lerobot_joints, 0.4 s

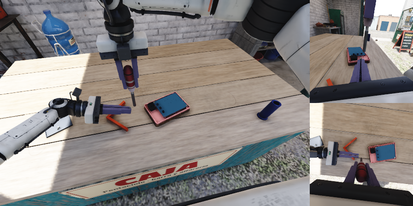R joints 107 6 -100 69 -71 88 61, 513 -1 244, 2 0 -100, 0 -100 0, 30. L joints 49 34 -65 66 -43 60 -83, 521 32 89, -1 -96 -29, -97 -6 22, 3. Torso joints 349. Base. Camera 146 -15 555, 64 -13 -76, -20 -98 0
{"right_j1.pos": 107.5, "right_j2.pos": 6.0, "right_j3.pos": -100.4, "right_j4.pos": 68.8, "right_j5.pos": -71.3, "right_j6.pos": 88.2, "right_j7.pos": 61.1, "right_grip.pos": 23, "left_j1.pos": 49.0, "left_j2.pos": 33.6, "left_j3.pos": -64.6, "left_j4.pos": 65.7, "left_j5.pos": -43.1, "left_j6.pos": 59.8, "left_j7.pos": -82.5, "left_grip.pos": 2, "t1.pos": 349.4, "forward.pos": 0.0, "left.pos": 0.0, "turn_left.pos": 0.0}

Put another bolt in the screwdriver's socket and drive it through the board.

{"right_j1.pos": 107.6, "right_j2.pos": 5.9, "right_j3.pos": -100.4, "right_j4.pos": 68.7, "right_j5.pos": -71.2, "right_j6.pos": 88.3, "right_j7.pos": 61.1, "right_grip.pos": 0, "left_j1.pos": 45.8, "left_j2.pos": 30.1, "left_j3.pos": -60.7, "left_j4.pos": 63.2, "left_j5.pos": -43.0, "left_j6.pos": 60.7, "left_j7.pos": -97.3, "left_grip.pos": 0, "t1.pos": 349.4, "forward.pos": 0.0, "left.pos": 0.0, "turn_left.pos": 0.0}
